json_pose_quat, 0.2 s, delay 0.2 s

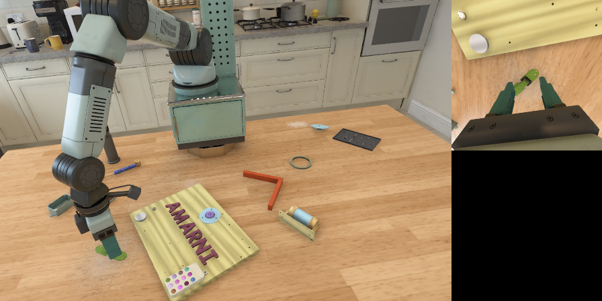R 465 -283 39, 0 0 -100, 91 43 0, 52. Camera 945 -31 575, -84 8 -54, 13 99 -7
{"arm": {"position": [0.465, -0.283, 0.039], "rotation": [0.001, 0.536, 0.844, 0.000], "gripper": 0.052}}

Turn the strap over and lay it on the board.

{"arm": {"position": [0.461, -0.289, 0.039], "rotation": [-0.002, 0.773, 0.635, 0.000], "gripper": 0.049}}
